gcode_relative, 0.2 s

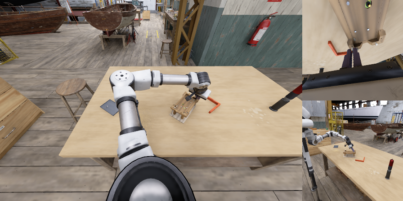R 736 -316 117, 38 -34 -86, 70 72 3, 6. Base. Head 0 46. Camera 250 0 588, 69 0 -72, 0 -100 0

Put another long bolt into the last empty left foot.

G91 G1 X0.7 Y-0.5 Z-1.8 A0.0 B0.0 C0.0 S0.1
